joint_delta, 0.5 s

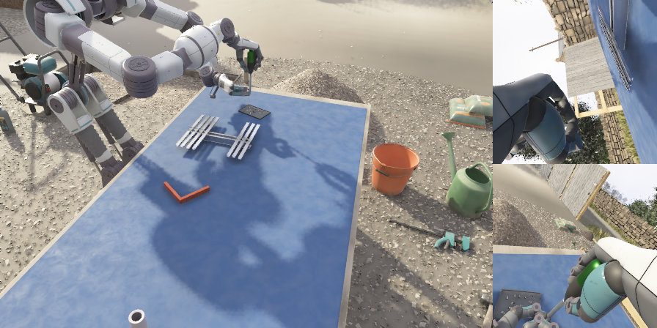R joints 95 21 -76 98 52 -59 34, 744 186 293, 12 13 -98, 69 70 17, 22, tips 21 36 153, 33 79 154, 9 79 154. L joints 65 56 -80 112 -57 -42 46, 749 189 162, 95 25 -17, -30 91 -28, 0, tips 25 -50 133, 28 -66 134, 9 -55 83. Torso joints 496. Base. Camera 1220 -1434 968, -23 77 -59, 95 30 2

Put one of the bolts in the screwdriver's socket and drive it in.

R499470496526366370710485t502524492i498486496m500489496 L503501501503502500498500t500498499i501501499m500500500 T498 B500500500
